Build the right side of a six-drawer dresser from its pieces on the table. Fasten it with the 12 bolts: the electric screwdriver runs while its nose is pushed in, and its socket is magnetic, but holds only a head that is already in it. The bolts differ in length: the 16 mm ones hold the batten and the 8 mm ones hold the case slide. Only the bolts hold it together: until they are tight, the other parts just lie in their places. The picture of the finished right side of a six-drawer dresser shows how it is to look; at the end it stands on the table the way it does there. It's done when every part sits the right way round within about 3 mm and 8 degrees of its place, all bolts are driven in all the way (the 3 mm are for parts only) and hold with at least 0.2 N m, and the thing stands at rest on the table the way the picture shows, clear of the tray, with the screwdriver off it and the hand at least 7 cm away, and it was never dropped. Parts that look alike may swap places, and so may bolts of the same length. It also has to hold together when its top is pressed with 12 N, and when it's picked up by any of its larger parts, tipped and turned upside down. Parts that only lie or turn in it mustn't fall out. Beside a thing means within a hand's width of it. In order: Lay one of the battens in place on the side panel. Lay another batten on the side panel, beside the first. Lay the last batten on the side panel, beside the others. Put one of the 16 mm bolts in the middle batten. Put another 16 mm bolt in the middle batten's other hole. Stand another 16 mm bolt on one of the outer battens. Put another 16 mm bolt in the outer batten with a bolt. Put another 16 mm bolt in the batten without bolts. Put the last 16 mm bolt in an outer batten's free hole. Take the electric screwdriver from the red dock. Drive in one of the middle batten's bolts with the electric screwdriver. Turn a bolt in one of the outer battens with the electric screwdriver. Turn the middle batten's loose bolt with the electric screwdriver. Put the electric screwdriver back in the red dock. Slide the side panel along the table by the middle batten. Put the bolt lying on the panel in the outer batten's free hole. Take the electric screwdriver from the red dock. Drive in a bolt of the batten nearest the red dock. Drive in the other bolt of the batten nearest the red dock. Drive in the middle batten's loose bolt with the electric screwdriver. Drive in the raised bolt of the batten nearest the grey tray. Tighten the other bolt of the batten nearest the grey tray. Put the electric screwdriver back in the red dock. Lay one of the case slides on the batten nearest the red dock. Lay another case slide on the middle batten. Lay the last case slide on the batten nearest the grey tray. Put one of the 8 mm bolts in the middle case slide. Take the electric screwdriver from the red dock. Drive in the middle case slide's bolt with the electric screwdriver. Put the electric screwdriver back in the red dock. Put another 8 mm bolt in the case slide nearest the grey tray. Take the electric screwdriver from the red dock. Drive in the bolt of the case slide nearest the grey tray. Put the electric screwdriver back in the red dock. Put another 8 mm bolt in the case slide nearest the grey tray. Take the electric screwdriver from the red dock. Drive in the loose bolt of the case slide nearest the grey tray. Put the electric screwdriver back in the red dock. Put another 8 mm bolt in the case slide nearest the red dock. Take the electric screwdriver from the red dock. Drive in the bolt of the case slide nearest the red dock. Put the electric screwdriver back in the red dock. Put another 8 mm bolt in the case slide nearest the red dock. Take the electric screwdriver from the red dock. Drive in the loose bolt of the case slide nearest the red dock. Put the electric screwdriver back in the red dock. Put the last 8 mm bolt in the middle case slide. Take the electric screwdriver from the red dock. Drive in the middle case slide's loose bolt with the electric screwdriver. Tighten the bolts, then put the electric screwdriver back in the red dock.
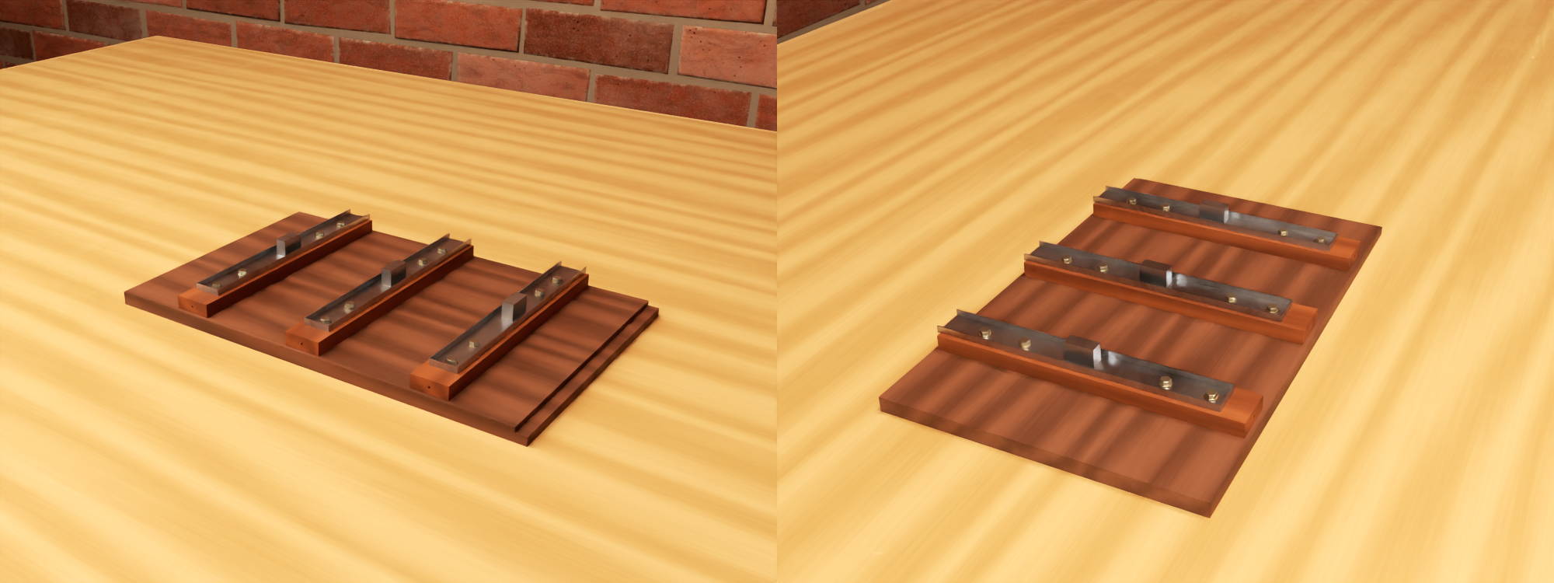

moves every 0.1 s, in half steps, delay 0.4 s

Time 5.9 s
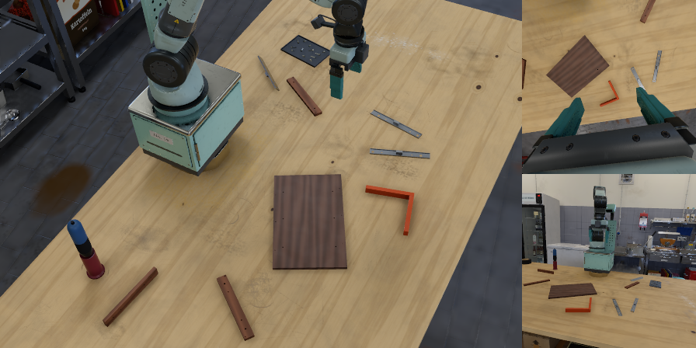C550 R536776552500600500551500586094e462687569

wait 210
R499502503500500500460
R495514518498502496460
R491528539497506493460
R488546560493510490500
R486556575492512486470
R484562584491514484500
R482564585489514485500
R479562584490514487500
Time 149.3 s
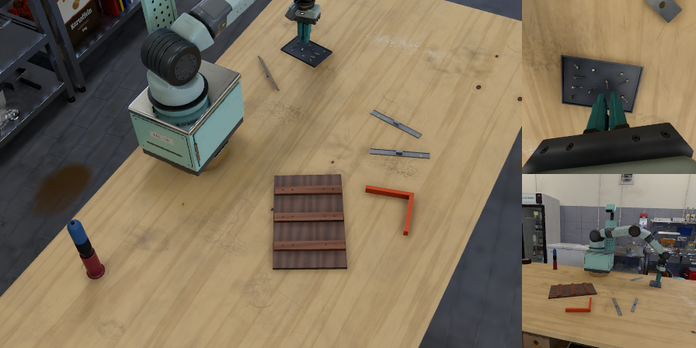C550 R514859697498599490408502539009e488752643

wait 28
R499500498
R495502485
R489504470
R484506461
R483506462
R488508468498498501500
R490510478
R495514489
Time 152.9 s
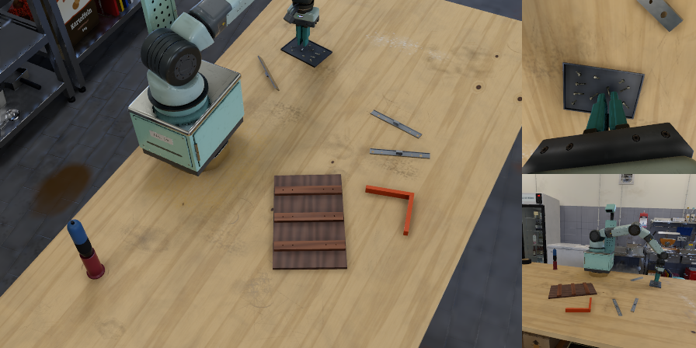C550 R512860693498600490408502539009e488750642

R498516496
R502512499
hold
hold
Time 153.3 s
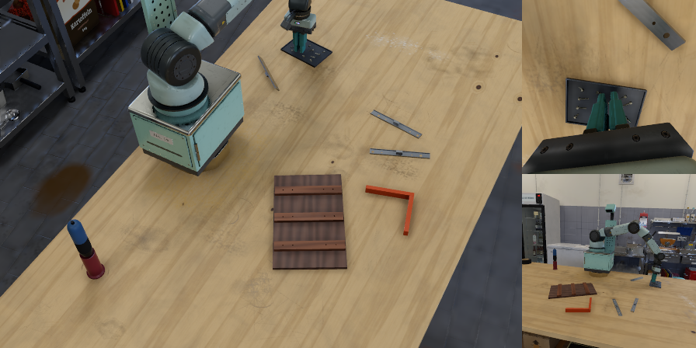C550 R510862687498599489408502538009e489746640

hold
hold
hold
R498502501
R498504501502502499500
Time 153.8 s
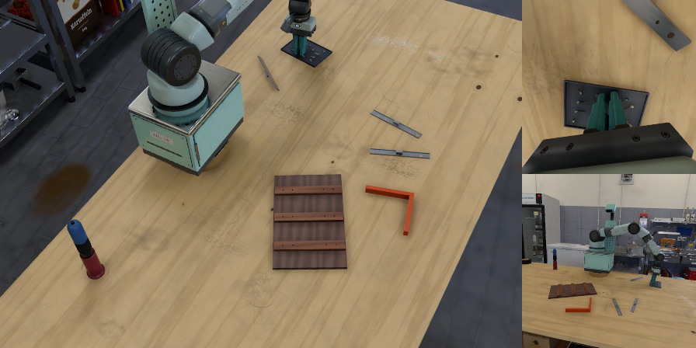C550 R510864687498599489408502538009e489747640

hold
hold
hold
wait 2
R500500500500500500503
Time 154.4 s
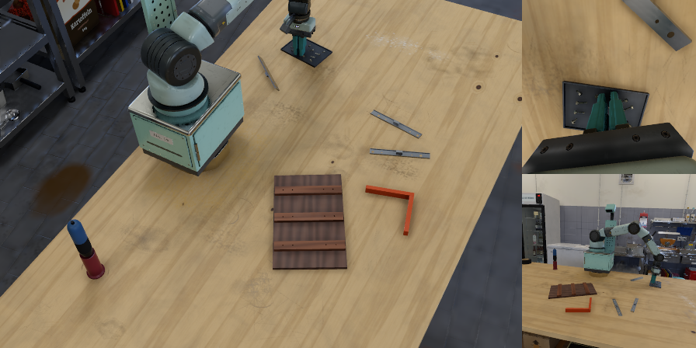C550 R510864687498599490408502539009e489747640

R500500500500500500503
R500500500500500500496
R500500500500500500495
hold
R500500500500500500497
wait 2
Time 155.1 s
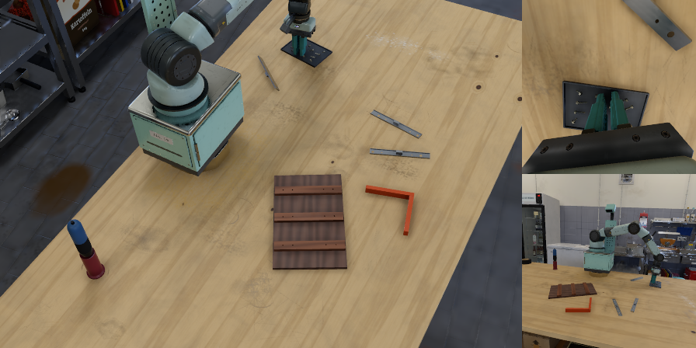C550 R510864687498599490408502539012e489747640

hold
hold
hold
hold
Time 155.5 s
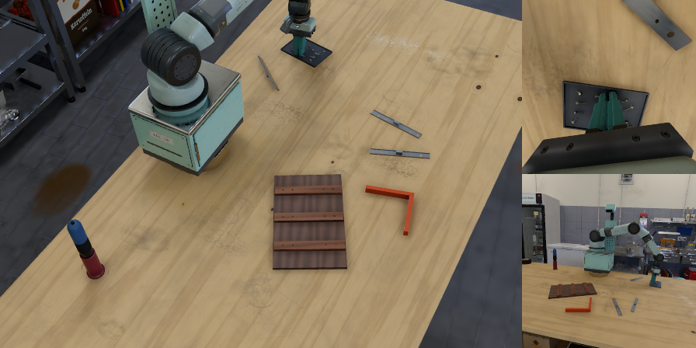C550 R510864687498599490408502539005e489747640

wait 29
R500492500
R501474497
R506460484496500502500
R514460458488500503500
R523466430483502506500
R530466407480502509500
R531470395476504511500
R533470388475504512500
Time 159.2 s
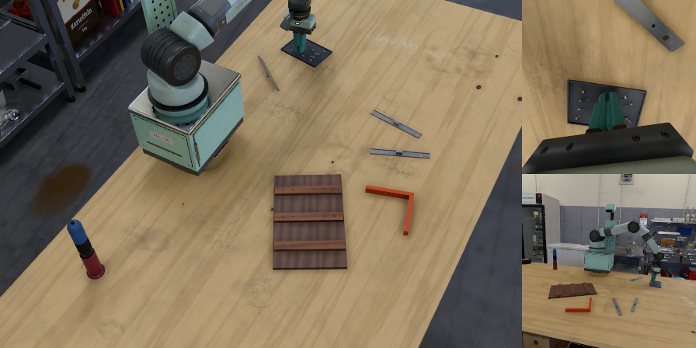C550 R510860686498599490408502539005e489743639

R529474390475502512500
R532476387475502512500
R528480388475502512500
R526480385476504511500
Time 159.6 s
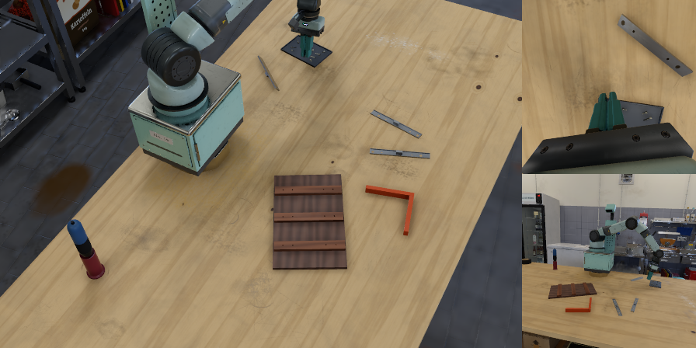C550 R516853668492597476408502540005e493738631

R523482386476504511500
R522484389476504511500
R521486387475502512500
R520486385475502512500
